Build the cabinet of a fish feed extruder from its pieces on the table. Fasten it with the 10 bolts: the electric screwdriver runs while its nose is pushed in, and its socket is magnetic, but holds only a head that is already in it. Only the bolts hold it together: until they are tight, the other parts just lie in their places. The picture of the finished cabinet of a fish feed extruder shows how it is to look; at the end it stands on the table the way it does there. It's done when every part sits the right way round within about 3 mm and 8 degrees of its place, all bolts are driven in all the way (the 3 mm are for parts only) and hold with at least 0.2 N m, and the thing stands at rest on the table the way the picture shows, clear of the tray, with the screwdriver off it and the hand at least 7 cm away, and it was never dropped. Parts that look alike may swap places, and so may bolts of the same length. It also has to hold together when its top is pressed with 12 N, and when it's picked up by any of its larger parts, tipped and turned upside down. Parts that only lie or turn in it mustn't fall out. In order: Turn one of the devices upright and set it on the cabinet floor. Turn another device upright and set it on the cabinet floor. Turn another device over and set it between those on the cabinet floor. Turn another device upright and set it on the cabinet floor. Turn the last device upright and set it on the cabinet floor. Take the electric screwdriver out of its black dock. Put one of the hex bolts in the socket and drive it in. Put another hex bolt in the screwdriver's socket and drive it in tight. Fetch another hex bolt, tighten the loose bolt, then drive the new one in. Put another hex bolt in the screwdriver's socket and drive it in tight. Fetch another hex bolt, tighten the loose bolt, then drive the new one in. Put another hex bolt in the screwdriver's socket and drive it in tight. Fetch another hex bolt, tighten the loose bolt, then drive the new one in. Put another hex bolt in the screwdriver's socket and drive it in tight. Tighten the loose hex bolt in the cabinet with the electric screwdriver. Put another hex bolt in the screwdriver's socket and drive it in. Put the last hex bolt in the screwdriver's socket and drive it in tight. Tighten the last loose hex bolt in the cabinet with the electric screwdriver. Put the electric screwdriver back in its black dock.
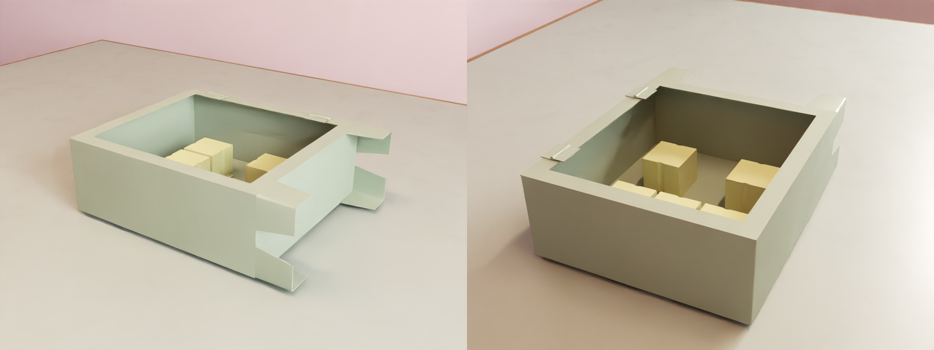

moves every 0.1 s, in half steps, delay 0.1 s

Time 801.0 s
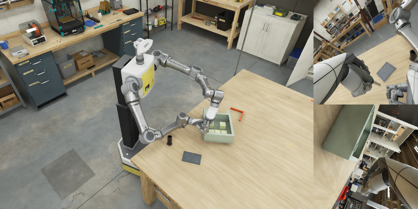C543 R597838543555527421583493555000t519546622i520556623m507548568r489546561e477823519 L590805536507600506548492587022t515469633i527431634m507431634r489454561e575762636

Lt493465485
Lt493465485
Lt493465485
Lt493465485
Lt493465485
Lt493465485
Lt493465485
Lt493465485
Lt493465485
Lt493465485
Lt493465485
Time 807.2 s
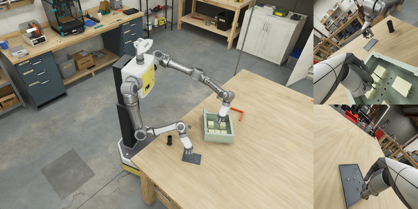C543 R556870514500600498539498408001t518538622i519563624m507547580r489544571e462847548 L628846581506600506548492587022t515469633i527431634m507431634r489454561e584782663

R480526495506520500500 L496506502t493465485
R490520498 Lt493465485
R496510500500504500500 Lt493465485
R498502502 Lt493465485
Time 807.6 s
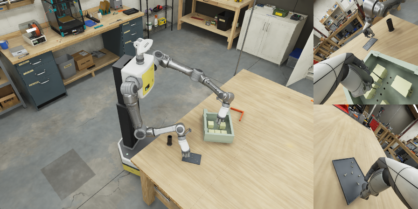C543 R552875513500600502527502404001t518538622i519563624m507547580r489544571e461848553 L628848581506600506548492587022t515469633i527431634m507431634r489454561e583784662

R498498502500500500500 Lt493465485
Lt493465485
Lt493465485
Lt493465485
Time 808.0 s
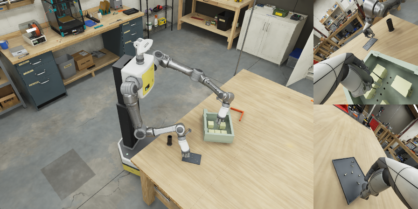C543 R552876513500600502527502404001t518538622i519563624m507547580r489544571e461849553 L628848581506600506548492587022t515469633i527431634m507431634r489454561e583784662

Lt493465485
Lt493465485
Lt493465485
Lt493465485
Lt493465485
Lt493465485
Lt493465485
Lt493465485
Lt493465485
Lt493465485
Lt493465485
Lt493465485
Lt493465485
Lt493465485
Lt493465485
Lt493465485
Lt493465485
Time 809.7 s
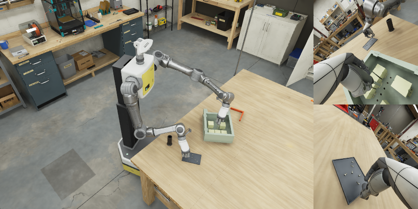C543 R552876513500600502527502404001t518538622i519563624m507547580r489544571e461849553 L628848581506600506548492587022t515469633i527431634m507431634r489454561e583784662

Lt493465485
Lt493465485
Lt493465485
Lt493465485
Lt493465485
Lt493465485
Lt493465485
Lt493465485
Lt493465485
Lt493465485
Lt493465485
Lt493465485
Lt493465485
Lt493465485
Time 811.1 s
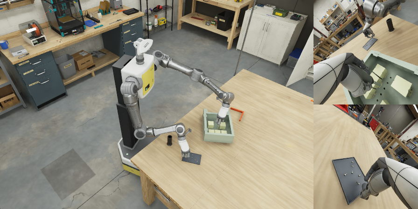C543 R552876513500600502527502404001t518538622i519563624m507547580r489544571e461849553 L628848581506600506548492587022t515469633i527431634m507431634r489454561e583784662

Lt493465485
Lt493465485
Lt493465485
Lt493465485
Lt493465485
Lt493465485
Lt493465485
Lt493465485
Lt493465485
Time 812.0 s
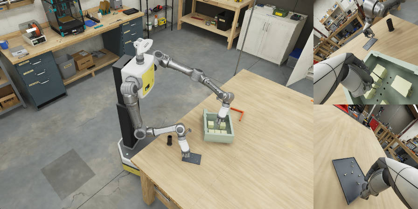C543 R552876513500600502527502404001t518538622i519563624m507547580r489544571e461849553 L628848581506600506548492587022t515469633i527431634m507431634r489454561e583784662

Lt493465485
Lt493465485
Lt493465485
Lt493465485
Lt493465485
Lt493465485
Lt493465485
Lt493465485
Lt493465485
Lt493465485
Lt493465485
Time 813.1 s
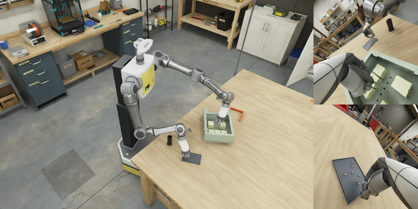C543 R552876513500600502527502404001t518538622i519563624m507547580r489544571e461849553 L628848581506600506548492587022t515469633i527431634m507431634r489454561e583784662

Lt493465485
Lt493465485
Lt493465485
Lt493465485
Lt493465485
Lt493465485
Lt493465485
Lt493465485
Lt493465485
Lt493465485
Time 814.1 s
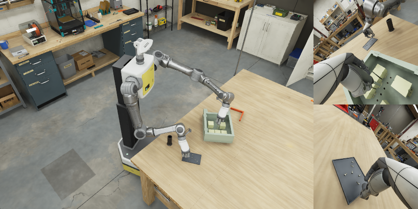C543 R552876513500600502527502404001t518538622i519563624m507547580r489544571e461849553 L628848581506600506548492587022t515469633i527431634m507431634r489454561e583784662

Lt493465485
Lt493465485
Lt493465485
Lt493465485
Lt493465485
Lt493465485
Lt493465485
Lt493465485
Lt493465485
Lt493465485
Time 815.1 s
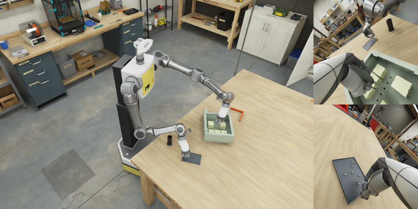C543 R552876513500600502527502404001t518538622i519563624m507547580r489544571e461849553 L628848581506600506548492587022t515469633i527431634m507431634r489454561e583784662

Lt493465485
Lt493465485
Lt493465485
Lt493465485
Lt493465485
Lt493465485
R500500502t500499500 L496498502t493465485
R504510502 L496502498t493465485
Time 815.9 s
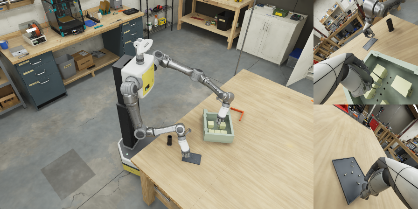C543 R552876513500600502527502404001t518538622i519563624m507547580r489544571e461849553 L628848581506600506548492587022t515469633i527431634m507431634r489454561e583784662

R510520504 L496506494500500498500t493465485
R512528504 L496508494t493465485
R512528506 L496508496t493465485
R508522504 L498504500t493465485
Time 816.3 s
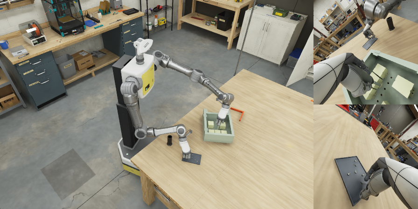C543 R554880514500600502527502404002t518537622i519563624m507547580r489544571e462849554 L628850580507600506548491587022t515469633i527431634m507431634r489454561e582784660

R502514502e502498494 Lt493465485
R498508502 Lt493465485
R496506502 Lt493465485
R498504502i500501500 L498496504t493465485
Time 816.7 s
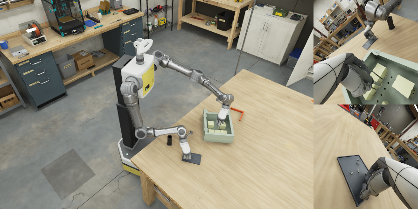C543 R555883514500600502527502404001t517537622i519563623m507547580r489544571e462849554 L628851579507600506548491587022t515469633i527431634m507431634r489454561e582785659

Ri500501501 L498498504t493465485
R498504502500500500500 L496498504t493465485
Lt493465485
Ri499502501 L494498502t493465485
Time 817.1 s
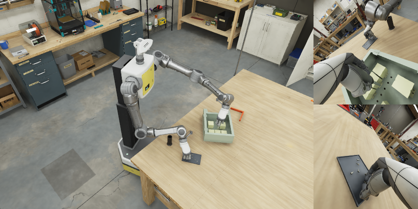C543 R555883514500600502527502404001t518537622i519563623m507547580r489544571e462849554 L628851580507600506548491587022t515469633i527431634m507431634r489454561e582785659

Ri499502502 Lt493465485
L496498500t493465485
L500496500t493465485
Ri499503502 Lt493465485
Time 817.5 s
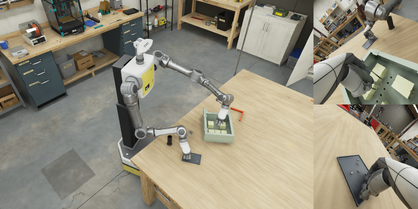C543 R555883514500600502527502404001t518538622i519563623m507547580r489544571e462849554 L628851579507600506548491587022t515469633i527431634m507431634r489454561e582785659

L500496502t493465485
L500496502t493465485
L500496504t493465485
L498496506t493465485
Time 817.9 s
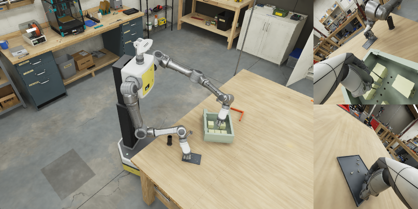C543 R555883514500600502527502404001t518538622i519563623m507547580r489544571e462849554 L628851579507600506548491587022t515469633i527431634m507431634r489454561e581785658

Ri499504503 Lt493465485
L496496504t493465485
L494498502t493465485
R498504500 L496500500t493465485
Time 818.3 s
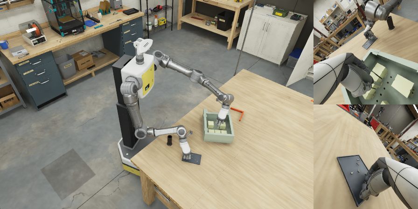C543 R555883514500600502527502404001t518537622i519563623m507547580r489544571e462849554 L628851580507600506548492587022t515469633i527431634m507431634r489454561e582785659

Lt493465485
L498498500t493465485
Ri499505503 Lt493465485
Lt493465485
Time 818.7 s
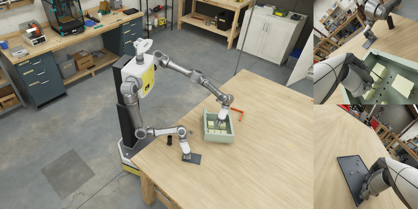C543 R555883514500600502527502404001t518537622i519563623m507547580r489544571e462849554 L628852580507600506548491587022t515469633i527431634m507431634r489454561e581785659

Lt493465485
Lt493465485
Ri499506503 Lt493465485
Lt493465485
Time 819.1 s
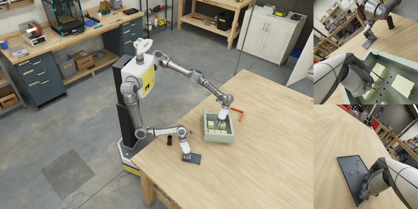C543 R555883514500600502527502404001t518537622i519563623m507547580r489544571e462849554 L628852580507600506548491587022t515469633i527431634m507431634r489454561e581785658

Rt501503500i500499501 Lt493465485
Rt500502499i500498499 L496500500t493465485
R498502500t500505498i500495498m500500497r500500497 L496504500t493465485
Ri501495498 L498506502t493465485
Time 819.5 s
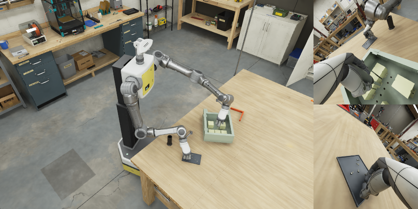C543 R555883514500600502527502404000t518540622i519562623m507547580r489544571e462849554 L628852579507600506548491587022t515469633i527431634m507431634r489454561e581785658

R498500502t500503499m500500497r500500497 L498508504t493465485
Rt500502500m500500497r500500497 L496510504t493465485
Rt500502500i500499500m500500497r500500497 Lt493465485
Rt500502500i500499500m500500497r500501497 L498508504t493465485
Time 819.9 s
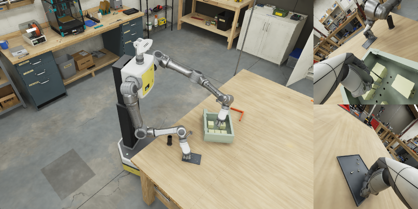C543 R555884514500600502527502404000t519543621i520558621m507547575r489544566e462849554 L628853579507600506548491587022t515469633i527431634m507431634r489454561e581786658

Rt500502500i500498500m500500497r500501497 L498508504t493465485
Rt500502500m500500497r500501497 Lt493465485
Ri500498500m500500497 L496508502t493465485
Rt500502499i500498499m500501497r500501498 Lt493465485
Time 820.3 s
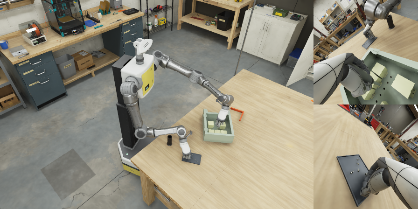C543 R555884514500600502527502404000t519544621i520557622m507547571r489545562e462849554 L628853579507600506548491587021t515469633i527431634m507431634r489454561e581786657

Rt500503499i500497499 Lt493465485
Rt500503499 Lt493465485
Rt500503499 L496508504t493465485
Rt500503499 Lt493465485
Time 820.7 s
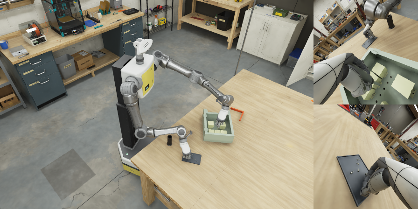C543 R555884514500600502527502404000t519544621i520557622m507548569r489546561e462849554 L628853579507600506548491587022t515469633i527431634m507431634r489454561e581786657

Rt500503499 L498508504t493465485
Rt500503499 Lt493465485
Rt500503499 Lt493465485
Rt500503499 Lt493465485
